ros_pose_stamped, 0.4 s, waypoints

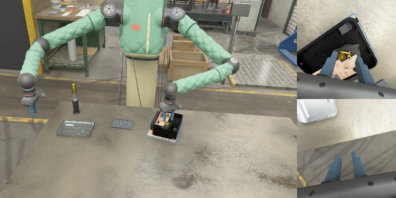R 821 -570 170, 0 1 -100, 100 0 0, 24. L 705 216 113, 0 2 -100, 50 -87 -2, 42. Base. Camera 2036 102 1041, -86 -1 -51, -4 100 5
right_pose: {position: {x: 0.8212, y: -0.5702, z: 0.1704}, orientation: {x: -0.708, y: -0.706, z: -0.003, w: 0.004}}
right_gripper: {position: 0.0243}
left_pose: {position: {x: 0.7048, y: 0.2164, z: 0.1131}, orientation: {x: -0.966, y: -0.257, z: -0.005, w: 0.009}}
left_gripper: {position: 0.0423}
base: {forward: 0.0000, left: 0.0000, turn_left: 0.000}

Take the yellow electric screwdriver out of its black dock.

right_pose: {position: {x: 0.8212, y: -0.5705, z: 0.1703}, orientation: {x: -0.708, y: -0.706, z: -0.003, w: 0.004}}
left_pose: {position: {x: 0.6921, y: 0.1658, z: 0.1517}, orientation: {x: -0.971, y: -0.238, z: -0.005, w: 0.006}}
